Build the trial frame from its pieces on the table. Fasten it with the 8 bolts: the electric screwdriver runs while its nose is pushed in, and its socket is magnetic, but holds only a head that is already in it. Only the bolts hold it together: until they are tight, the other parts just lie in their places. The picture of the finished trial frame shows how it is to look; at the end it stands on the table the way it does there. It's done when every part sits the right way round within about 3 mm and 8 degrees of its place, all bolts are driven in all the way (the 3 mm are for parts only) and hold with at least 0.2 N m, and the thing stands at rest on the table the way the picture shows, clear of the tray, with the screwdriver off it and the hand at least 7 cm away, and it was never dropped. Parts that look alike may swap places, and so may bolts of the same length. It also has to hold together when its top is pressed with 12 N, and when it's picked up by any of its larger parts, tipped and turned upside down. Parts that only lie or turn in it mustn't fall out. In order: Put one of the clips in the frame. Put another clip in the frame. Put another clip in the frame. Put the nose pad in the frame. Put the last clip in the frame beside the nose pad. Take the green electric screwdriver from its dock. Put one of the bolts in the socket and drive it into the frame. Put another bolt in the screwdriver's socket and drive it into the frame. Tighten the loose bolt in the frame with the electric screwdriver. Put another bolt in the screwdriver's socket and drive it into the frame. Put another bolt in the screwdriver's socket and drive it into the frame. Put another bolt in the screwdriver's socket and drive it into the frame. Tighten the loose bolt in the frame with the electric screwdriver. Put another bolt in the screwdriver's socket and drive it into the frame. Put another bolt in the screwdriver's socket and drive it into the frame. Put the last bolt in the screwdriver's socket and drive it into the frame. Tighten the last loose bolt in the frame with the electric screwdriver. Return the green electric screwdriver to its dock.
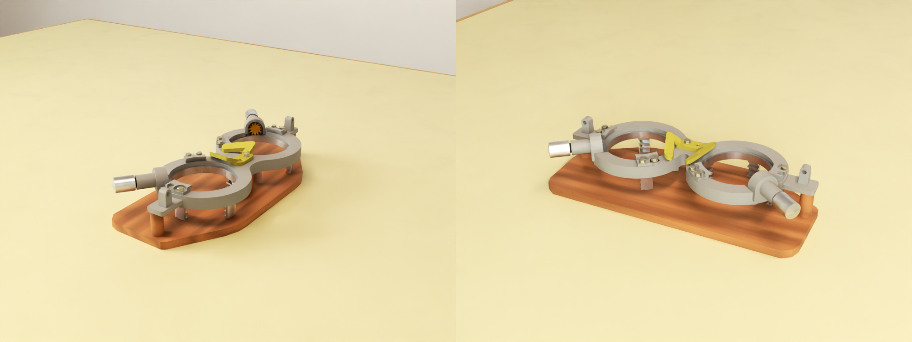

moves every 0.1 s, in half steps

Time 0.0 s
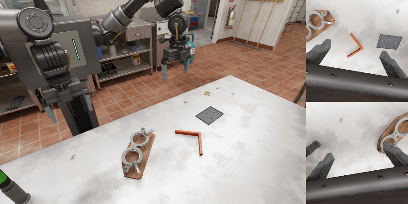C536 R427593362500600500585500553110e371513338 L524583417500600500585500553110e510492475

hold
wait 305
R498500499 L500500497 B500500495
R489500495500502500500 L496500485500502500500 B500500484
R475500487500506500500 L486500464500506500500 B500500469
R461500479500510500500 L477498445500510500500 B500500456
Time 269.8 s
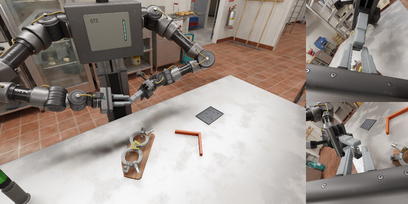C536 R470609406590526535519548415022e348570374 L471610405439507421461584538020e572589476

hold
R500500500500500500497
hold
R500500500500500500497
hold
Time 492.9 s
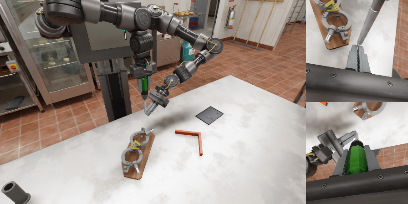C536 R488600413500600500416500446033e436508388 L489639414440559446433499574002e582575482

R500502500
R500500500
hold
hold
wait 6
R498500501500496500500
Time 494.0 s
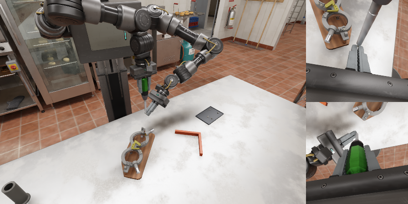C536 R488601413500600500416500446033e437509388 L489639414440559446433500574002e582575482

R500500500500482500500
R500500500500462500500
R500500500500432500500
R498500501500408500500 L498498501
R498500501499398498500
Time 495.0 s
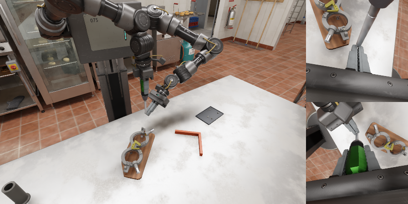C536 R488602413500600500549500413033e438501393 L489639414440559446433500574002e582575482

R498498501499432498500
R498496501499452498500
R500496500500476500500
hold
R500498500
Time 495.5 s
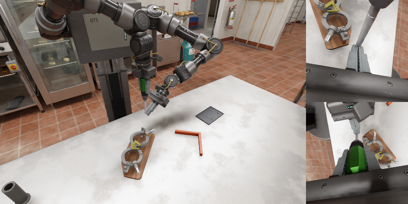C536 R488601413500600500572500431033e438499395 L489638414440559446433500574001e582575482

hold
hold
hold
R500496500
hold
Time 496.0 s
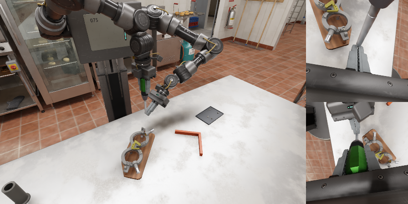C536 R488601413500600500572500431033e438499395 L489638414440559446433500574001e582575482

hold
hold
hold
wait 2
L500502500500500500514
L500502500500500500510
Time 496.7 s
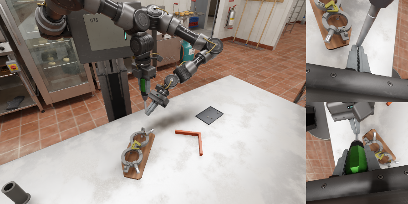C536 R488601413500600500572500431033e438499395 L489638414440559446433500574002e582575482

hold
hold
hold
L498500501498500501500
L500504503495500504500
R501494502 L504508505491500508500
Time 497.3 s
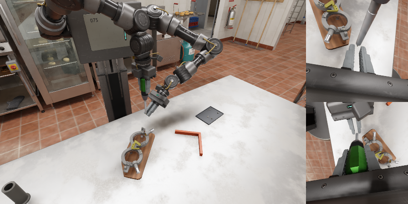C536 R488601413500600500572500431033e438499395 L489639414439558445433500574012e582576484

R501490502e501488507 L504512505487500513500
R500484503 L507514505486500514500
R498480501 L508514506486500514500
R498482501 L505512506489500512500
R497488500 L501508504494500508500
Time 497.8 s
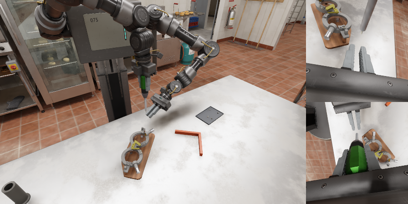C536 R488598414500600500572500431033e437495396 L490643416433544440433500574012e581582491

R499494498
hold
hold
hold
hold
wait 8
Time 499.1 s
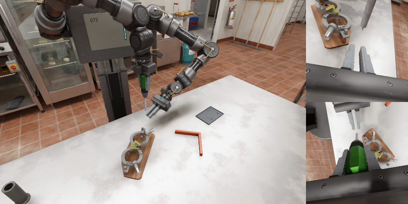C536 R488597414500600500572500431033e437495396 L490643416432541439433500574012e580582492

hold
hold
hold
hold
hold
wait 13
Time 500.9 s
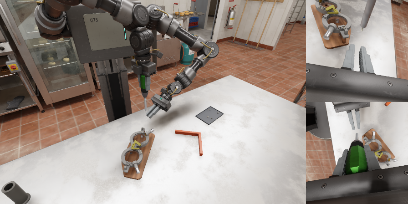C536 R488597414500600500572500431033e437495396 L490643416432541439433500574012e580582492

hold
hold
hold
hold
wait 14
R498498494500502500500 L501500502
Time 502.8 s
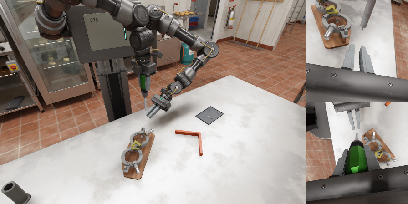C536 R488597414500600500572500431033e437495396 L490643416432541439433500574012e580582492

R497500484500508500500 L505500503
R496502467500518500500 L509498498
R496506451500526500500 L511498491502502496488
R497508430500538500500 L512496474505506493500e506476469
R494510411500548500500 L511494457508508491500
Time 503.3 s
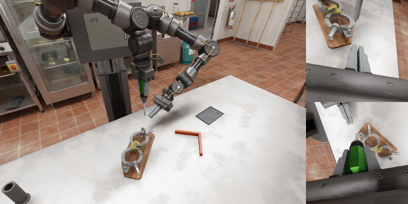C536 R488599405500600500560500420033e434498391 L493643415432543440434500575003e581580490

R491512401499552498500 L508492434510510487500
R489514400499552498500 L502492418513512484500
R490518410499548498500 L498490410512512483500
R491522427500540500500 L497494414512512483500
R495522447500530500500 L493500423511510485500
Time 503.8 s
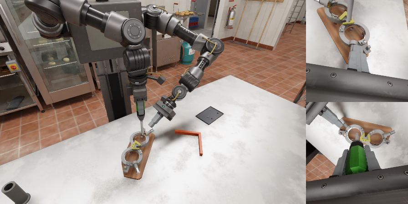C536 R485603380500600500518500402033e429507383 L494641395433557452442501581000e577572467

R497520466499520498500 L487506438509508490500
R499516483497512500500 L484510456505506493500
R499512496 L484510472502504496500
L488510486
R500500503 L492508494
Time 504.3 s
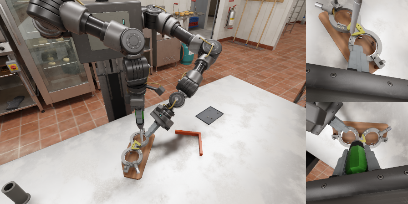C536 R485609373500600499504499400033e429511382 L490643381435564460447500585000e570570454

hold
L497500500
hold
hold
hold
hold
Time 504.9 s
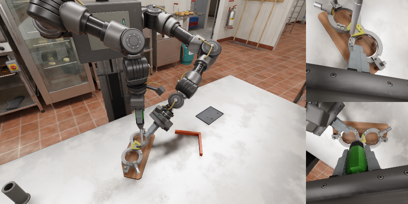C536 R485609373500600499504499400033e429511382 L489644381435564459447500585000e569571454

hold
hold
hold
hold
hold
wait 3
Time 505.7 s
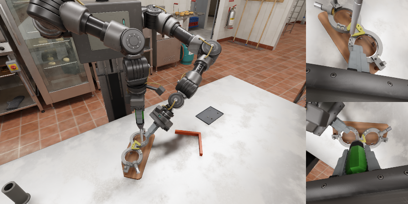C536 R485609373500600499504499400033e429511382 L489644381435564459447500585000e569571454

hold
hold
hold
hold
hold
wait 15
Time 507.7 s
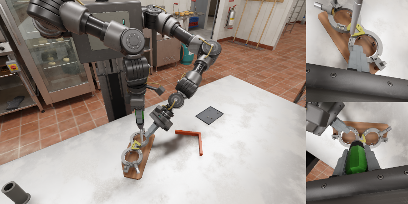C536 R485609373500600499504499400033e429511382 L489644381435564459447500585000e569571454

hold
hold
hold
hold
hold
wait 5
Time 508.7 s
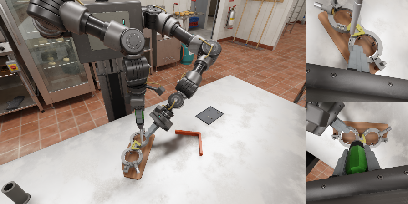C536 R485609373500600499504499400033e429511382 L489644381435564459447500585000e569571454

hold
hold
hold
hold
hold
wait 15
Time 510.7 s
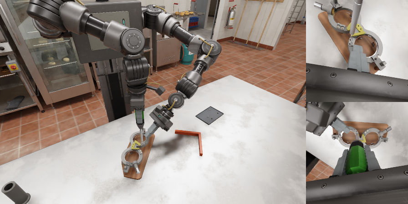C536 R485609373500600499504499400033e429511382 L489644381435564459447500585000e569571454

hold
hold
hold
hold
hold
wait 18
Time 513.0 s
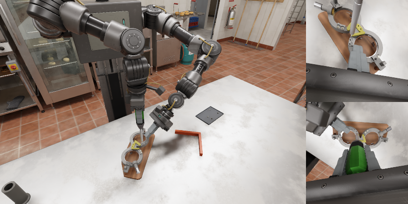C536 R485609373500600499504499400033e429511382 L489644381435564459447500585000e569571454

R501500502
R504504502
R504510502
R504512502
R501508502
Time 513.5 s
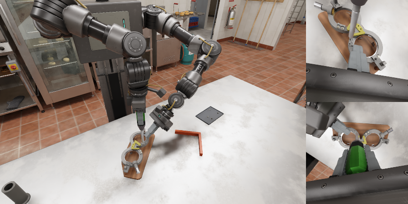C536 R486611373500600499504499400033e430513382 L489644381435564459447500585000e569571454

R500502500
hold
R498498501
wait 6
R500498500
hold
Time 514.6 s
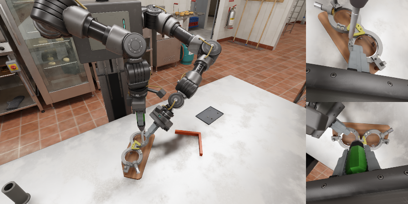C536 R486612373500600499504499400033e430513382 L489644381435564459447500585000e569571454

R501500502
hold
R498500501
R497500500
R499500498
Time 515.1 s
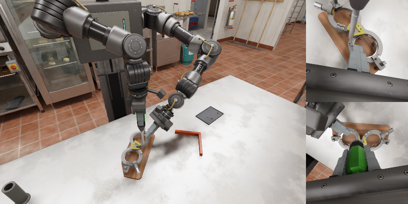C536 R486613373500600499504499400033e430514382 L489644381435564459447500585000e569571454

R500502500
hold
R498500501
R498500501
R498500501
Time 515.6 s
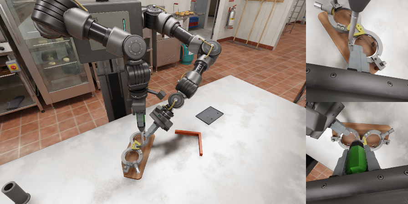C536 R486613373500600499504499400033e430514382 L489644381435564459447500585000e569571454

R498500501
R498500501
hold
hold
hold
R500498500
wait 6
R501498502
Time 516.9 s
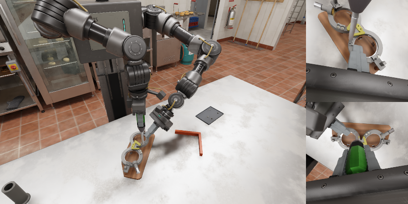C536 R486614373500600499504499400033e430515382 L489644381435564459447500585000e569571454

hold
hold
hold
hold
R497498500
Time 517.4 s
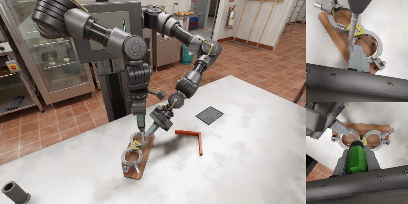C536 R486614373500600499504499400033e431515382 L489644381435564459447500585000e569571454

hold
R499498498
hold
R502498499
hold
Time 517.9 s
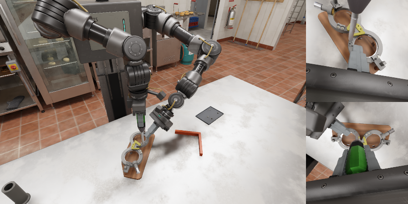C536 R486614373500600500504500400033e431515382 L489644381435564459447500585000e569571454

R501498502
hold
hold
hold
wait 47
R498500501
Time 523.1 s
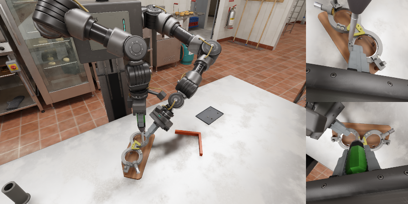C536 R486614373500600499504499400033e431515382 L489644381435564459447500585000e569571454

R498502501 L500502500
R500504500 L500506500
R500508500 L500510500
R500510500 L501512502
L501510502
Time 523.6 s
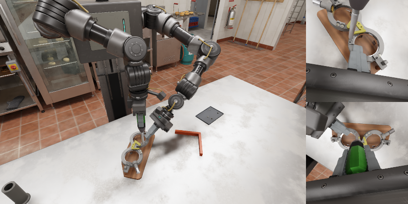C536 R486615373500600499504499400033e431515382 L490646381435564459447500585000e569572454

R500508500 L500508500
L498506501
L498506501
L500506500
L500508500
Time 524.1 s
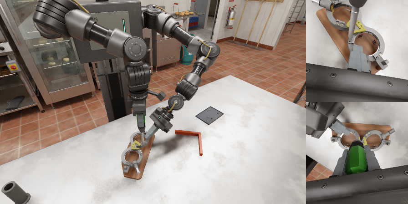C536 R486615374500600499504499400033e431516382 L489647381435564459447500585000e568573454

R500508500502500499500 L500510500
hold
hold
hold
R502506499
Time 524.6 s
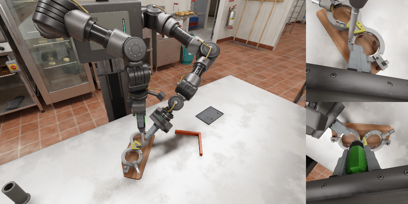C536 R486615374500600499504499400033e431516382 L489647381434563459447500585000e568573454

hold
hold
hold
hold
hold
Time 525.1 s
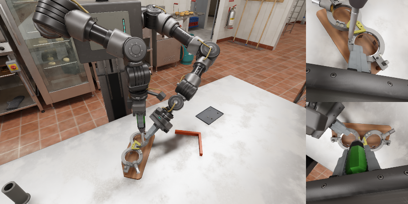C536 R486615373500600499504499400033e431516382 L489647381434563459447500585000e568573454

hold
hold
hold
hold
hold
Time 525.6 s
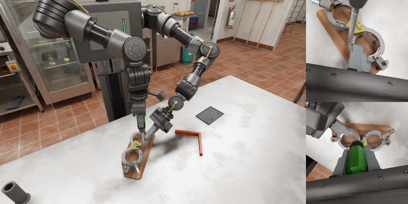C536 R486615373500600499504499400033e431516382 L489647381434563459447500585000e568573454

hold
hold
hold
hold
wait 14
R500504500
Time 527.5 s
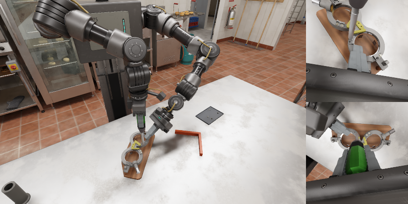C536 R486615373500600499504499400033e431516382 L489647381434563459447500585000e568573454

R500502500
R502498499
R502492499
R500488500
R500484500
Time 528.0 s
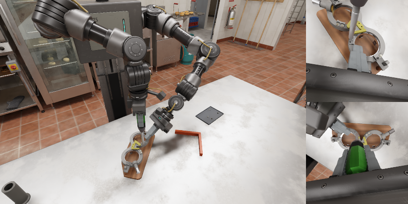C536 R486614373500600499504499400033e430515382 L489647381434563459447500585000e568573454

R500486500
R499490498
R499492498 L503508503
R500490500 L505506506
R500484510500508500500 L510498509503500497500
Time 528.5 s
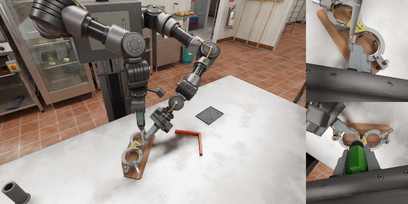C536 R486611373501600500504500400033e430513382 L490647381434563459447500585000e569573454

R502476524500516500500 L517488514
R500470544500530500500 L529478520505498496500
R501464564500544500500 L543476527509496492514
R501466582501556502500 L558484535515496487510
R501468592501564502500 L570494541520496486500
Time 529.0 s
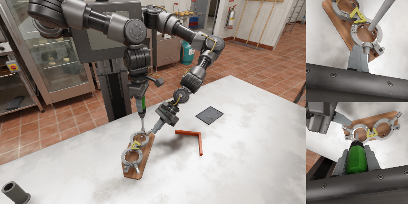C536 R486604387501600500471500404033e429509382 L499643387440570462445497583000e575566459

R502472600500570500500 L582502549524494482500
R502474600500572500500 L589506554526492478500
R502476590501564502500e523482525 L593510555528490477500
R502480571501552502500e521472529 L594514554528490477500
R501486548500536500500 L596512553526490475500e512460508
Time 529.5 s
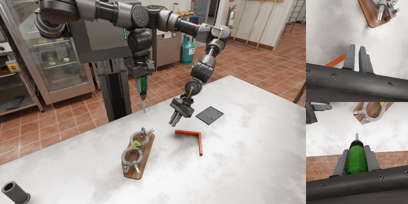C536 R487598409500600499425500434033e434506388 L521644400455586475438490578010e582555465

R501492530500522500500 L596508553526490475500
R500494513500512500500 L592506551525490474500
R499498506 L590508552527488473500
L592506554524488472500
L594504557524488472500
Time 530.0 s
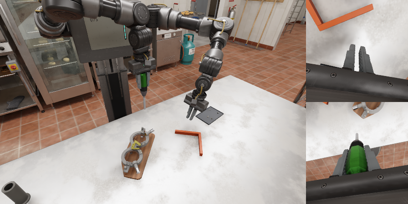C536 R487596415500600499416500446033e436505389 L549646416481598495427489567010e584547467

L593504555524488472500
L593504553523488471500e499482493
R499498498 L588506546518490472500
L577508540516492476500
L561510533513492481500
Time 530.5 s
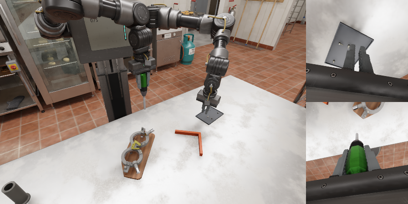C536 R487596415500600499416500446033e436505389 L573648429504599513418496557010e585544468

L545512525510494484500
L526512515
L509510505502498496500
L504506502
L500502500
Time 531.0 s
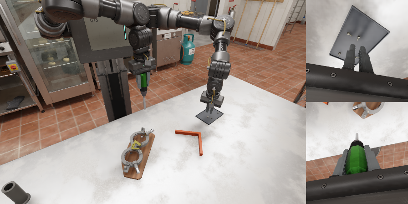C536 R487596415500600499416500446033e436505389 L579651433511598517416499554010e584545467

hold
hold
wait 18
L498504501
L498510501
L499518498
